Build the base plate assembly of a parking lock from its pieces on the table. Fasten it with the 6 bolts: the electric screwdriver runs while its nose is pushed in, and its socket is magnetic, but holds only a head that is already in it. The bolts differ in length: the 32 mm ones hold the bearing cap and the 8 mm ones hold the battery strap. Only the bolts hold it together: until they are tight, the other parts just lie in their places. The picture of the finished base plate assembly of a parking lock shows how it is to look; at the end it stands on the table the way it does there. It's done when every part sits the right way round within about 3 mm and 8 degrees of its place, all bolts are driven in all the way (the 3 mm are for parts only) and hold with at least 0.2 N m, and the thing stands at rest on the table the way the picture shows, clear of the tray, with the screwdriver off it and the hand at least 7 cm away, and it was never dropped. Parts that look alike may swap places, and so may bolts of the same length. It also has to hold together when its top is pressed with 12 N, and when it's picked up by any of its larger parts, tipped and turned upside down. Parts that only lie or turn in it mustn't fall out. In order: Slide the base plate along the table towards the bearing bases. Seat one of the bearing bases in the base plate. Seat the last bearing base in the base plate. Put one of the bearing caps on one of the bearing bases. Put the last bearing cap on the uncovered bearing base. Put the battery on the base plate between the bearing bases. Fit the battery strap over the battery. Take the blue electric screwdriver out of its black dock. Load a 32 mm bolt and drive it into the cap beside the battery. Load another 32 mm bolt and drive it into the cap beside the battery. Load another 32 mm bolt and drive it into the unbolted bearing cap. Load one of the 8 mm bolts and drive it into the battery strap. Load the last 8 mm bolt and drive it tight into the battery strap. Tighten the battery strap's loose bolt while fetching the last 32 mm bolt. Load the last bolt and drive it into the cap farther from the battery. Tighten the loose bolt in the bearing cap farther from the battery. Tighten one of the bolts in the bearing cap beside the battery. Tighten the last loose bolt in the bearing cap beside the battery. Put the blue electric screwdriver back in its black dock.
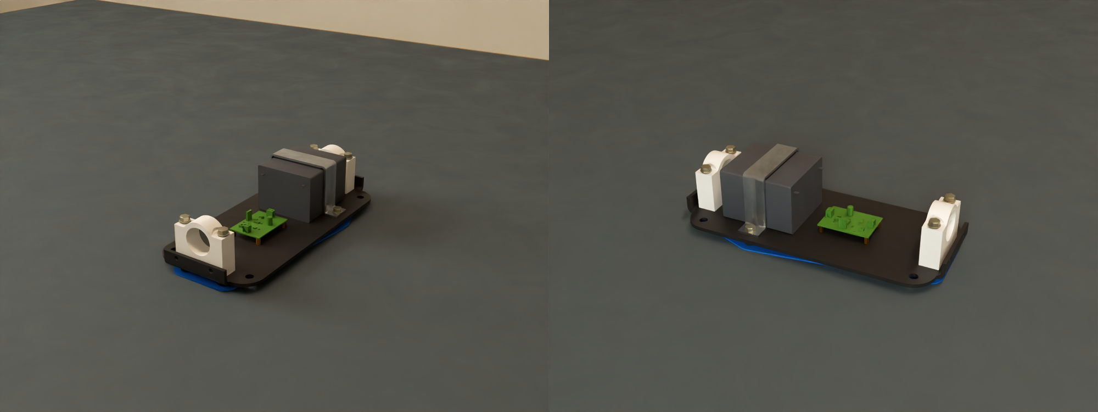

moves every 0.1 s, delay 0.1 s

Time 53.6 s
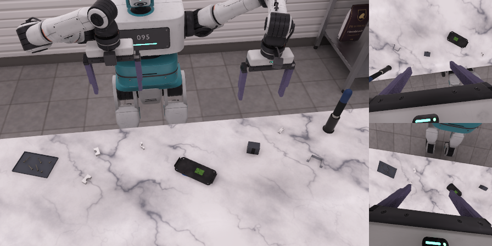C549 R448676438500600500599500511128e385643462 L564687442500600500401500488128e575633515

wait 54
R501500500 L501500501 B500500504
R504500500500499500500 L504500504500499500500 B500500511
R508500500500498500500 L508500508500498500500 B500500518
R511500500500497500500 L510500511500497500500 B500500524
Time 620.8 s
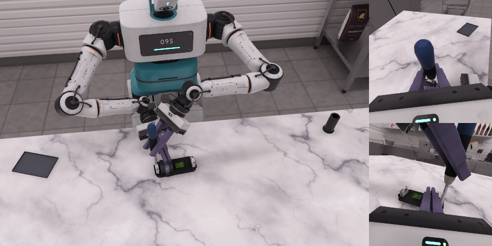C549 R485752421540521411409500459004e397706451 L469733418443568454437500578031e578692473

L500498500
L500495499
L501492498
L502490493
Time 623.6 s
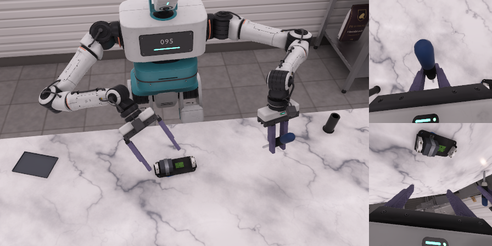C549 R484726406559562448581449530109e379713463 L589726418518595473410504456031e608674503

R497501503539529474500 L555492517499481493500
R497501507539529476500 L554491519498481493500e508496519
R496502512539529478500 L554490521497481493500
R495504517540530480500e501510506 L552490523497482492500
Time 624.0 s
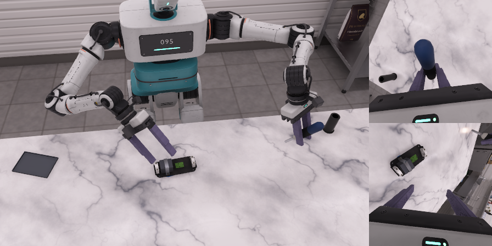C549 R482727409563567460553426458109e382719465 L613723426534591478427511432031e612674511

R495505522540531481500 L549491525496482492500
R494506524540532482500 L545490530495483492500
R494506524541531483500 L542490536495483492500
R495506522538528486500 L541489539495484492500
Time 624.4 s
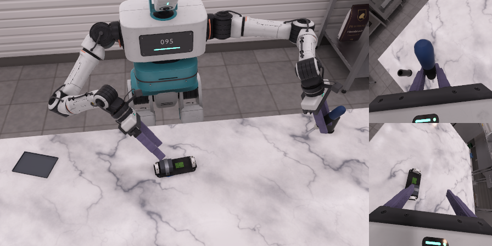C549 R480729417565570470508455411109e382723468 L632719437548586482446513417031e615674519

R496506519533525489500 L541489540494484492500
R497504514523517493500 L540490541493484492500
R498502508513510497500 L537491541493485492500
R500501503506504499500 L534493540493486492500
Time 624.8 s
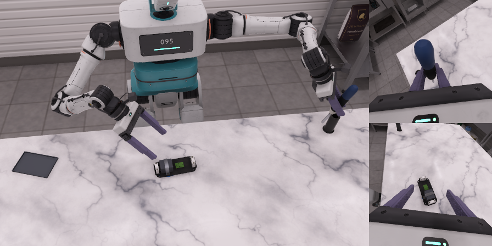C549 R478731425568571479474497404109e382727472 L650715455562577487470508405031e617677534

L532495537493487492500
R500500500500500500500 L525499529494490493500
L517503520495493496500
L509505510497496498500
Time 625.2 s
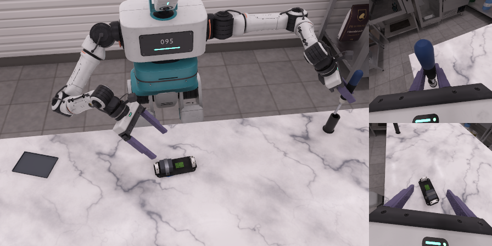C549 R478731425568571480471500404109e382728472 L662714470572569491487501401031e617679548

L503504503
L500502500
hold
hold
